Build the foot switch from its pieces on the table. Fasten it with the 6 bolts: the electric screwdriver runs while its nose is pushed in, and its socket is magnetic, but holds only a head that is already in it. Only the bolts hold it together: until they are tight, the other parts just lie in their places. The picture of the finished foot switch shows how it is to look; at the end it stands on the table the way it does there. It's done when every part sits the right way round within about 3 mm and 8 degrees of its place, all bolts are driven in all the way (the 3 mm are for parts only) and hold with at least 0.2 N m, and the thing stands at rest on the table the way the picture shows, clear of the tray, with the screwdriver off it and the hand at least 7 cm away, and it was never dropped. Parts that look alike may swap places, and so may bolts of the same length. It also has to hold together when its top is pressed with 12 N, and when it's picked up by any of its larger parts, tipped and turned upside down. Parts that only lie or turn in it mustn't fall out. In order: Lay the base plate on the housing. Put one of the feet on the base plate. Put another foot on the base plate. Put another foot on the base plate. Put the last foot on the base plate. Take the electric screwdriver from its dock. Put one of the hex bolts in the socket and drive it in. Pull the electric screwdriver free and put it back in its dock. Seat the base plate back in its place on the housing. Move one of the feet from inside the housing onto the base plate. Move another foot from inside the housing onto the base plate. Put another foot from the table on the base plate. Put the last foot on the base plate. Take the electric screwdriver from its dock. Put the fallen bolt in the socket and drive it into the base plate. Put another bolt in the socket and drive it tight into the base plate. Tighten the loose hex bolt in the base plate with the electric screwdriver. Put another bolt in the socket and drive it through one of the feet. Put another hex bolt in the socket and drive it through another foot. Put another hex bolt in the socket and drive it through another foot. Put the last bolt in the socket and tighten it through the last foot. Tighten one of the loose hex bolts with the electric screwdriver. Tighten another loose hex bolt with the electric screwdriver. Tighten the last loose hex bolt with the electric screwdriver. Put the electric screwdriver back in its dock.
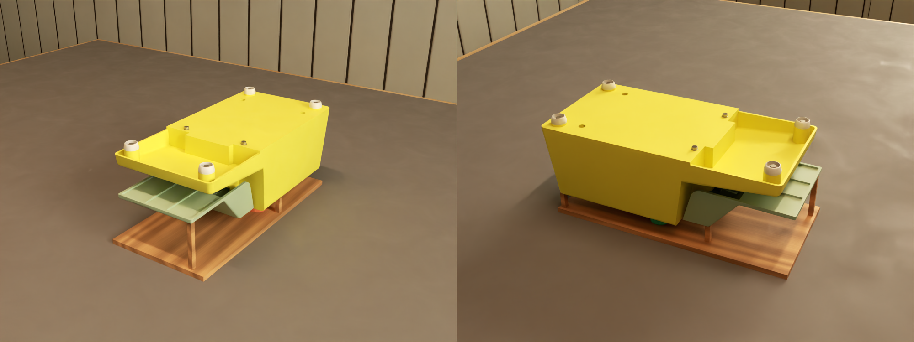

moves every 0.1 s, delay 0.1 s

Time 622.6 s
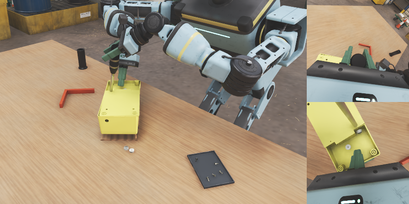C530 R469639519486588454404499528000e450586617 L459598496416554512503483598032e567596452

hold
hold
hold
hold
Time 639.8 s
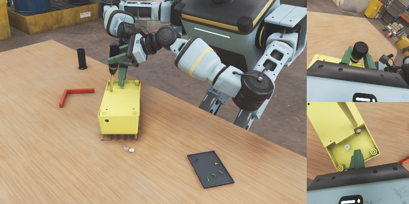C530 R469639519486588454404500528000e450587617 L464599495408537515506475597033e575607448

L501507489503499496500
R498519502 L500507489504499497500
L501507488
L500507488504499497500
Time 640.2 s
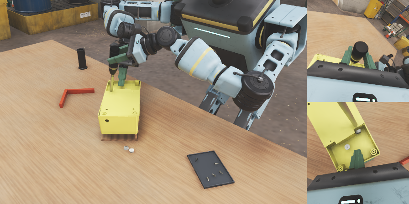C530 R469639520486587453404499528000e450587617 L464599494408536516507475596033e575607448

L500507487
hold
hold
hold
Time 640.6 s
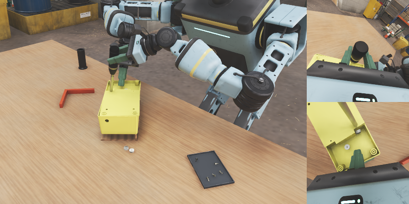C530 R469639520486587453404499528000e450587617 L464599494408536517507473596033e576608448

hold
hold
R497520501 L500507487
L501507486503499497500
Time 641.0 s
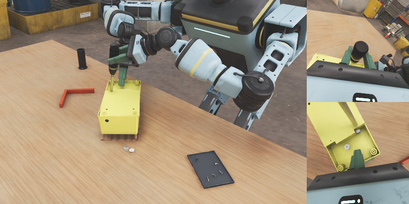C530 R469639520486587453404500528000e450587617 L464599494409537517507473596034e576608448

R497521501 L500508486504499497500
L500508485
R497522500 L500508485503498497500
L500508484503498497500
